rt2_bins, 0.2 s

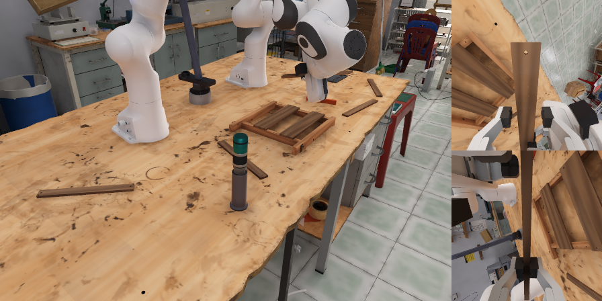R 511 -68 235, -66 54 -51, 39 -33 -86, 7. L 558 30 242, 39 -33 -86, 70 -50 51, 38. Camera 935 -1072 560, -51 70 -50, 80 59 0

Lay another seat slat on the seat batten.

0 128 128 128 128 128 128 242 130 127 124 128 128 128 133
